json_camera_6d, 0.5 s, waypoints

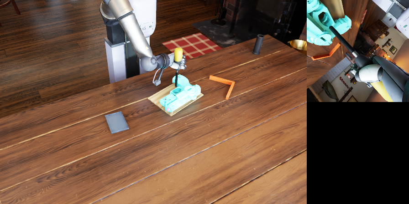R 154 -165 1201, 97 20 9, 3 -54 84, 0, tips 30 50 88, 16 28 68, 5 28 66, -7 24 62. Base. Camera 884, 1 -74 -67
{"arm": {"position": [0.154, -0.165, 1.201], "rotation": [-0.220, 0.816, 0.535, 0.034, -0.542, 0.840], "gripper": 0.000, "thumb": [0.030, 0.050, 0.088], "index": [0.016, 0.028, 0.068], "middle": [0.005, 0.028, 0.066], "ring": [-0.007, 0.024, 0.062]}, "base": [0.000, 0.000, 0.000]}

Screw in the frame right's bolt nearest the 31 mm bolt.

{"arm": {"position": [0.225, -0.187, 1.236], "rotation": [-0.231, 0.821, 0.522, 0.032, -0.530, 0.848], "gripper": 0.000, "thumb": [0.028, 0.061, 0.081], "index": [0.015, 0.036, 0.042], "middle": [0.006, 0.036, 0.041], "ring": [-0.008, 0.036, 0.038]}, "base": [0.000, 0.000, 0.000]}
